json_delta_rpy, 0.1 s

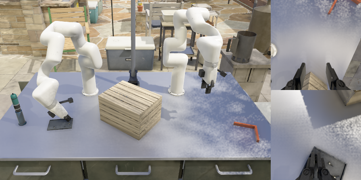R 409 -419 32, -27 40 -88, 83 56 0, 6. L 401 431 249, 0 0 -100, 98 17 0, 50. Camera 1581 5 976, -85 1 -53, 1 100 0

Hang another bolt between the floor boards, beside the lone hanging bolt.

{"right": {"position": {"x": -0.2, "y": 2.3, "z": 9.4}, "rotation": {"roll": -0.2, "pitch": -0.4, "yaw": 1.0}, "grip": 0.00}}
